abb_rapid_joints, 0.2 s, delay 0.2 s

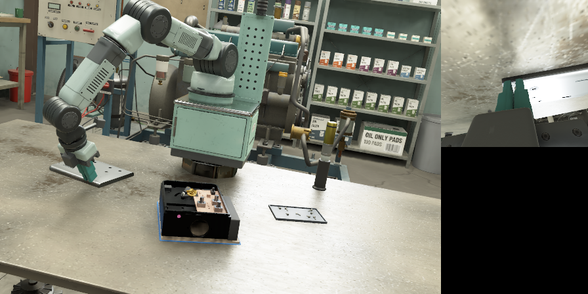R joints 20 69 -15 80 7 63 -18, 373 -268 37, -51 13 -85, -28 -96 2, 6. Camera 1536 284 501, -95 -16 -26, -20 97 14
MoveAbsJ [19.5,69.2,-14.7,80.2,7.0,63.0,-17.5], vmax, fine, tool0;
g_MoveTo 6.0;

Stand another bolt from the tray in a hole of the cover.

MoveAbsJ [19.6,69.3,-14.7,81.6,7.0,61.4,-17.7], vmax, fine, tool0;
g_MoveTo 0.1;
